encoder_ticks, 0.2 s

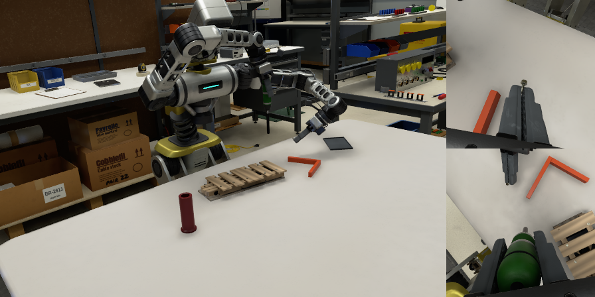R joints 133 -3 -93 97 -56 68 32, 277 150 1047, 11 24 -96, 91 -42 0, 31. L joints 62 69 -75 96 127 -94 48, 319 265 835, -50 -58 -65, -50 80 -33, 2. Torso joints 325. Base. Camera 1396 -961 1398, -74 58 -34, 63 77 -7
3563,2013,991,3154,1415,2823,2417,31,2748,2834,1198,3144,3487,977,2590,2,325,0,0,2048

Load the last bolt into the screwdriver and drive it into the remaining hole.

3564,2013,992,3153,1416,2825,2417,21,2731,2807,1193,3138,3552,978,2667,0,325,0,0,2048
